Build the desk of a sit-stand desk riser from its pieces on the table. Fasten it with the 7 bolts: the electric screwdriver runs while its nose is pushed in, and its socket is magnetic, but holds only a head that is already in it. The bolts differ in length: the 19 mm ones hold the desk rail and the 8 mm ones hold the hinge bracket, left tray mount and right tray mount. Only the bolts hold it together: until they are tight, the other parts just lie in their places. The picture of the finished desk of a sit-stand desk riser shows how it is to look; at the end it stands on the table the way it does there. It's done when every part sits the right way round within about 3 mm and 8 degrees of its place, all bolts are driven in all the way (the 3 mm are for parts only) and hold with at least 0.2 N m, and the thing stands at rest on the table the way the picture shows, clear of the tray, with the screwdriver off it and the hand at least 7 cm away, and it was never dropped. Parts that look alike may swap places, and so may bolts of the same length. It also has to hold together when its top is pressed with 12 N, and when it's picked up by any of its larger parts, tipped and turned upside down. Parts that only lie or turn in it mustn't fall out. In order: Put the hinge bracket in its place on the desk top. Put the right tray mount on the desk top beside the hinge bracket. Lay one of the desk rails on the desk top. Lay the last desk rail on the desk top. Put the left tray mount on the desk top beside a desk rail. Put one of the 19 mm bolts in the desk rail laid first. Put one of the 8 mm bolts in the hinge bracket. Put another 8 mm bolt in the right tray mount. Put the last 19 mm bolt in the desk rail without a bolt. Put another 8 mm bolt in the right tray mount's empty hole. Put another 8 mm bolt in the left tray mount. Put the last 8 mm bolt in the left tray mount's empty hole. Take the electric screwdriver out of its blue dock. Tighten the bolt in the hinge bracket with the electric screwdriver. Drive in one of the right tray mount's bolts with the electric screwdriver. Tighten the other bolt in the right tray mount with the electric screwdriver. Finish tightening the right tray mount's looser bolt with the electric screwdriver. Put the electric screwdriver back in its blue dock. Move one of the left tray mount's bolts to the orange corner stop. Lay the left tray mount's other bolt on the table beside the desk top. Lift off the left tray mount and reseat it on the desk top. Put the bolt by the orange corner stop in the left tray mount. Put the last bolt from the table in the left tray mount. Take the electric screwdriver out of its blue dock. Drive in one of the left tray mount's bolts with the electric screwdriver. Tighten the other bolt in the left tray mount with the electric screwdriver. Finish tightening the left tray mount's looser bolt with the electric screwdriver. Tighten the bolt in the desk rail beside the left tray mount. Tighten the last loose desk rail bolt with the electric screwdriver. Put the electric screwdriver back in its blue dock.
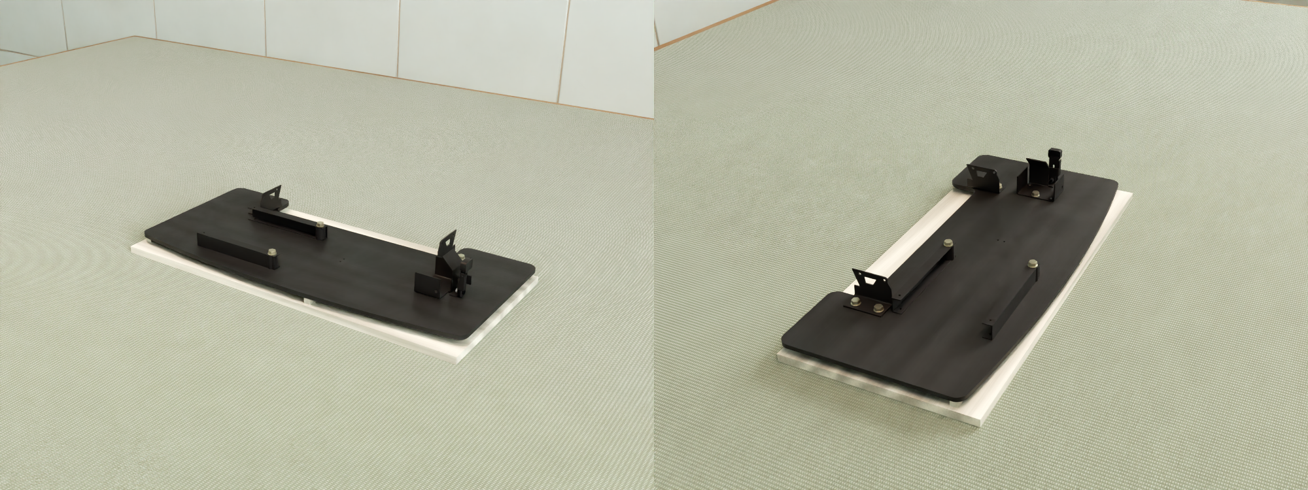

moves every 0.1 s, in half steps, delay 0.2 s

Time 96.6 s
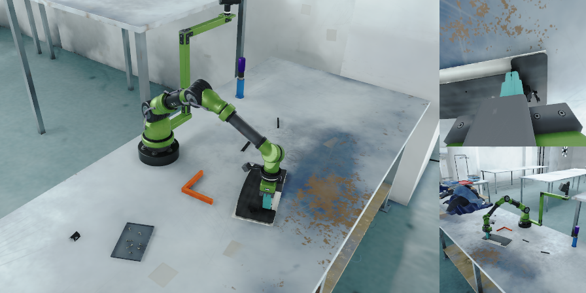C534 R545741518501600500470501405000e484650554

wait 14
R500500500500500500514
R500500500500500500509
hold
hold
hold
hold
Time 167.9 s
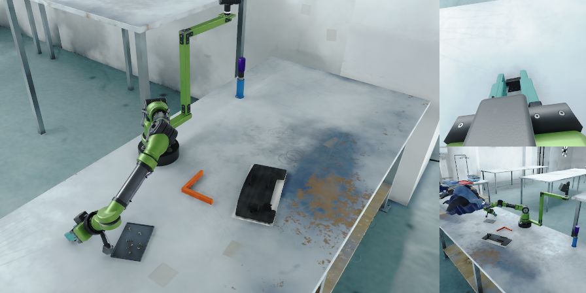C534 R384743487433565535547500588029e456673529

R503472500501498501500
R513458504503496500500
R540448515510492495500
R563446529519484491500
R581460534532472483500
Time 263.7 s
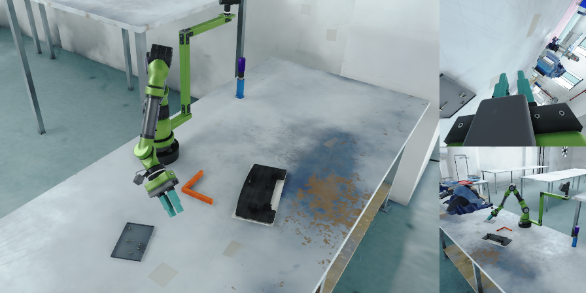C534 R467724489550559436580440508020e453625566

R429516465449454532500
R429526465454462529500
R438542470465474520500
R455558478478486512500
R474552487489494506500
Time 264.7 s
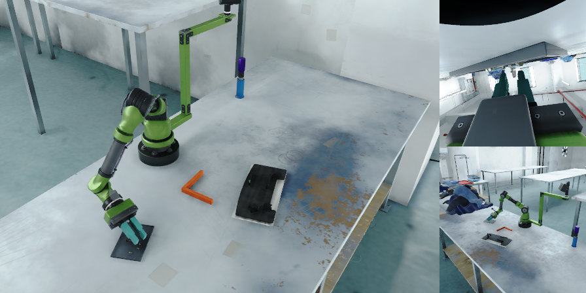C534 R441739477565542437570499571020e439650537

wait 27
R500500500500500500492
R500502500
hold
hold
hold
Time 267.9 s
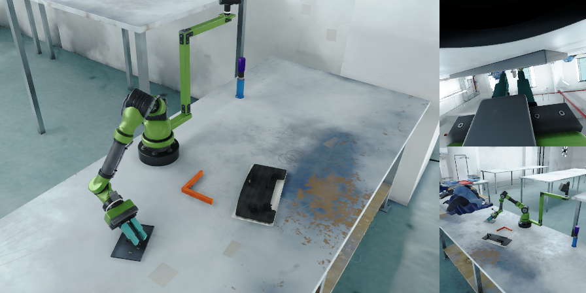C534 R441740477564543437570499571019e439650537

hold
R501502499
R501504499
R501506499
R500508497
R499510499
R500508500
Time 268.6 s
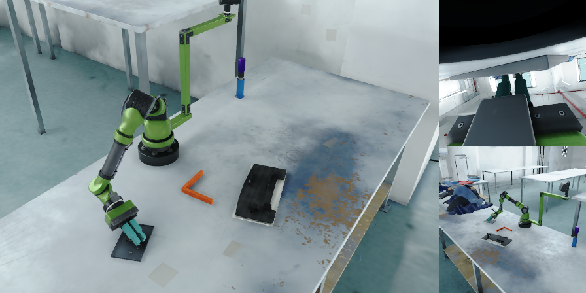C534 R441741476565543437570499571012e439651537

R500504500500500500488
R500502500
hold
hold
hold
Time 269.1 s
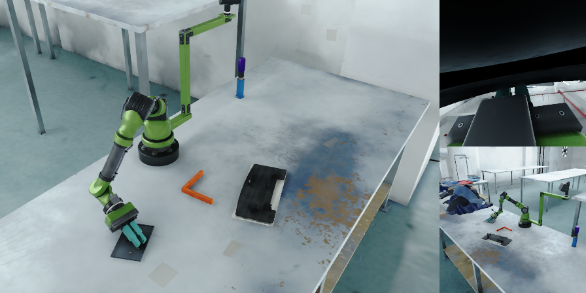C534 R441742476565543437570499571011e439652536

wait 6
Re490496502
hold
hold
hold
hold
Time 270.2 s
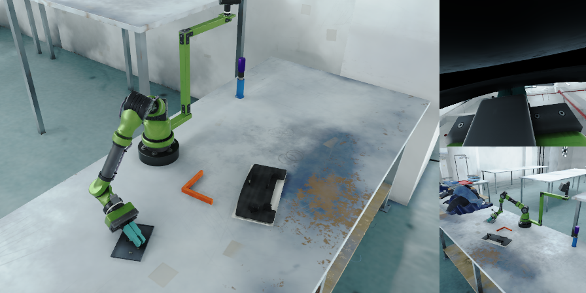C534 R441742476565543437570499571006e438652536

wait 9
R500496500
R500490500
R506474500
R513458501499502501500
R535450503502506504500
R561450502503514506500
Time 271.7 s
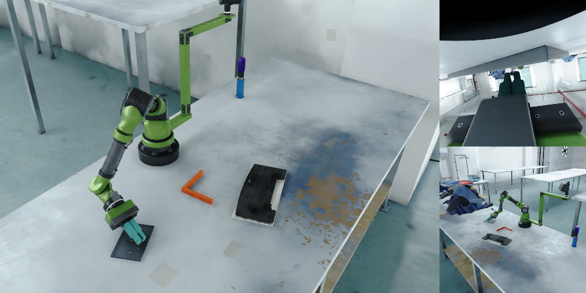C534 R442738476564543436571499571006e438650538

R577464490505524510500
R583480481508532512500
R584492482510538512500
R582500488515540511500
R583500495520542508500
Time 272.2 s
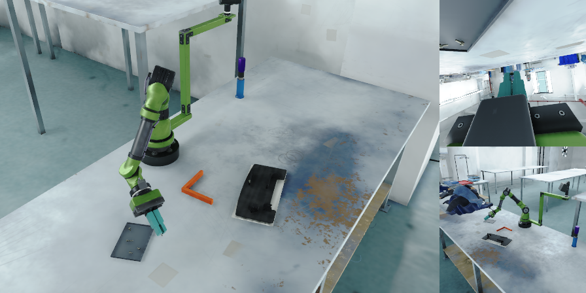C534 R461729474546550427584503555006e456636551

R588498505524542506500
R593498517530538503500
R593500529533534500500
R591502537535532500500
R588502543538528500500
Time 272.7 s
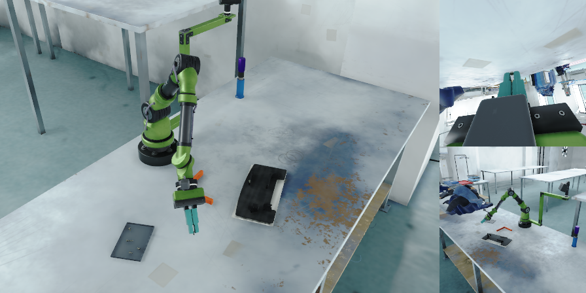C534 R485728475515569429598499521006e474631567

R587502550541524500500e500504494
R584502559542522498500
R583504566545518498500
R582504567547514500500
R582504570544510500500
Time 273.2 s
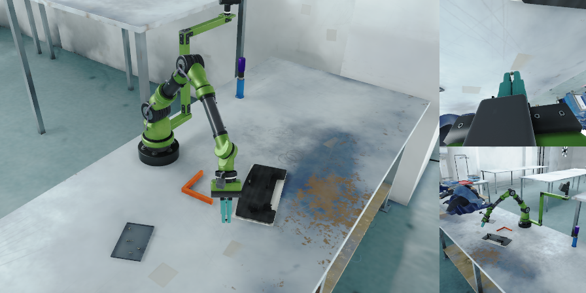C534 R510729489502591458600496495006e477632569

R579504573541508500500
R578510569535506500500
R575516563530504500500
R566532550521502501500
R554546533513502501500
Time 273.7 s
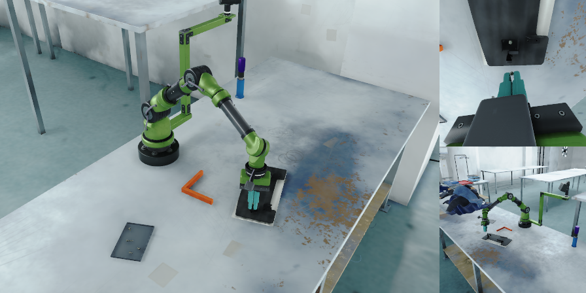C534 R533730507500600494599500486006e484640563

R530544517507500501500
R510530504
R501518499
R500510500
hold
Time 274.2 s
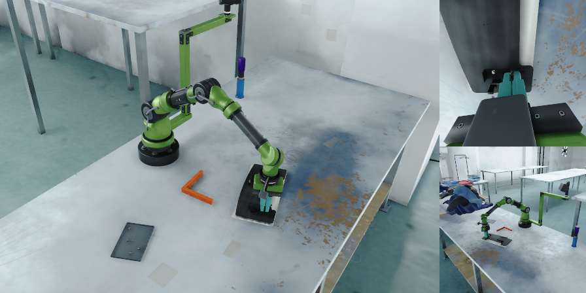C534 R542740514499600504599502486006e491650560

hold
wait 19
R500502500
hold
R500504500
hold
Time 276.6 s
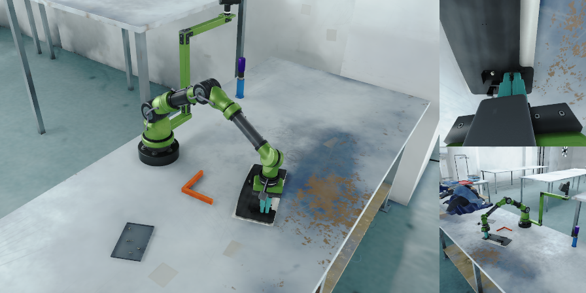C534 R542741514499600503599502486006e491651560

R500504500
hold
R500502500
hold
hold
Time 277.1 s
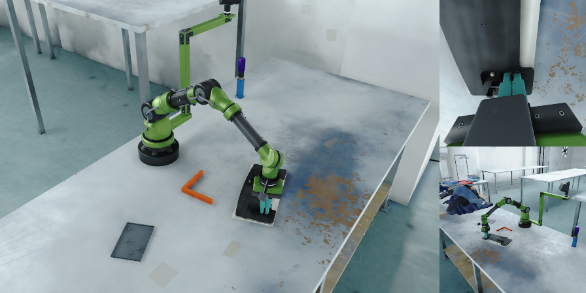C534 R542742514499600503599502486006e492651560

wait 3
Re491500489
hold
R499500499
R499502499
hold
hold
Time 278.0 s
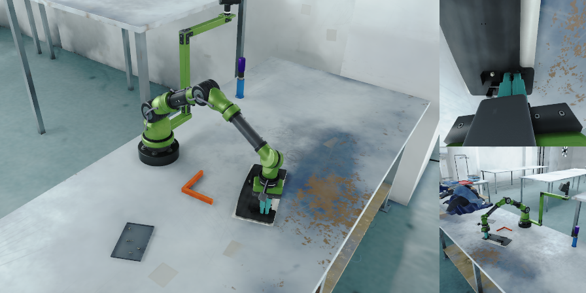C534 R542742514499600503599502486006e490651558

hold
R500502500
R500504500
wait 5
Re493500490
hold
R500504500
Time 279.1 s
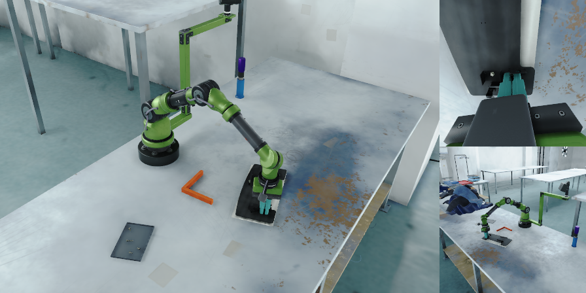C534 R542742513499600503599502486006e490651558

hold
R500502500
hold
R500502500500502500514
R501502501500502500506
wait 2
R500500500
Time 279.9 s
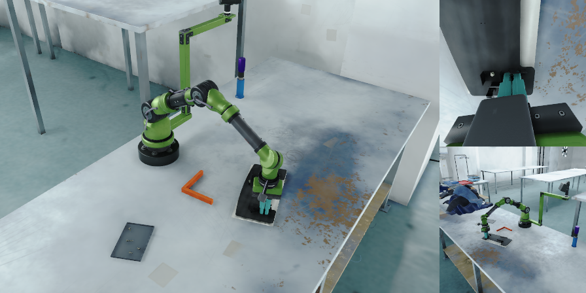C534 R542742513499600504599502485006e489651557

R500496500
R500494500
R500486500
R500474500
R501470499
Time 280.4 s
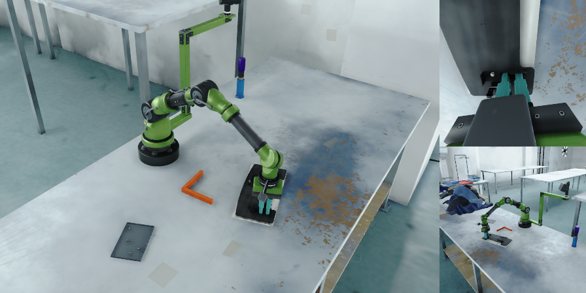C534 R542742514499600504599502485012e489651557

R500476500500500500520
R500486500
hold
hold
hold
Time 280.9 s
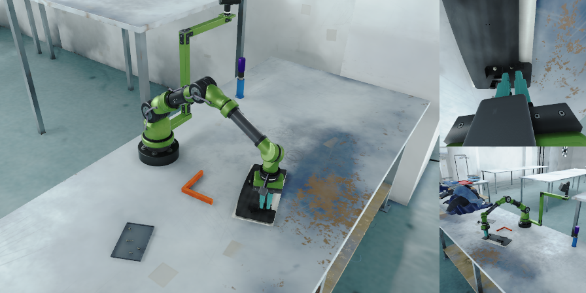C534 R542736514499600503599502485012e488649558

hold
hold
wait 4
Re485500484
hold
hold
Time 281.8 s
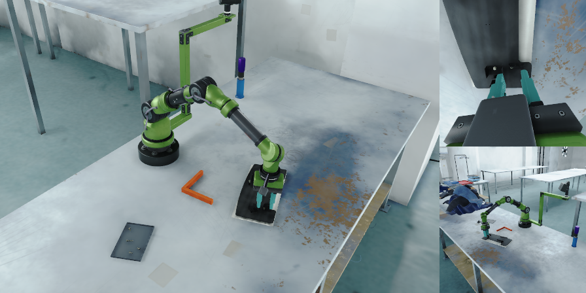C534 R542736514499600504599502485032e488649558

hold
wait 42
R500498500500500500488
R499492499
R496484499
R484468496500506497500
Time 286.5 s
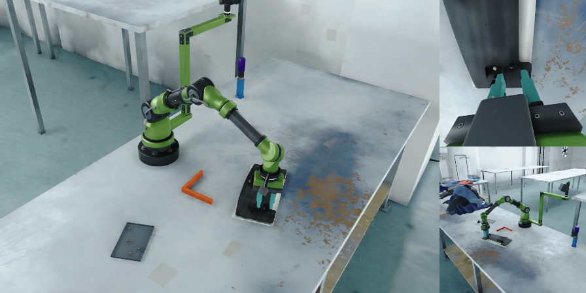C534 R542735514499600504599502485032e486649556

R470456491500516497500
R446458482501532496500
R424468476504552493500
R415478474505572488500
R416486477507584487500
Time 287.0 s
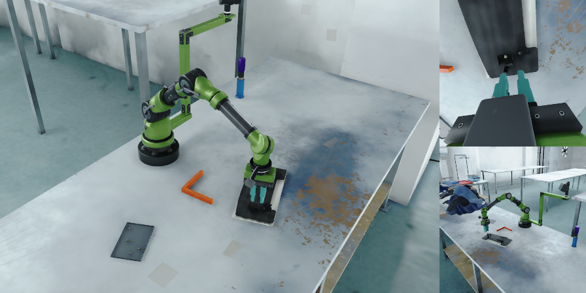C534 R533726511503600504594498467020e480641558

R418494479512592487500
R426500480516598488500
R431502480519598488500
R434502480521594486500
R433498479525592488500
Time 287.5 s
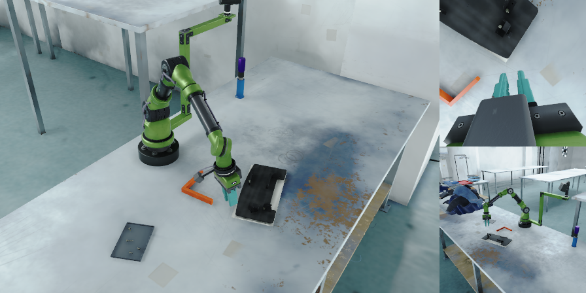C534 R511724505519598505536497407020e465631561

R431496480529590486500
R431498480532590486500
R431502480535590489500
R431502480538588489500
R431500480542586487500
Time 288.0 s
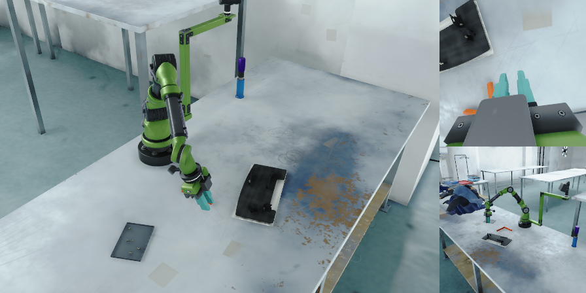C534 R492723499537593505452524416020e457629561

R431500480545584487500e485514478
R433500481546582488500
R433502481549580488500
R434502480552580488500
R437502480555576488500
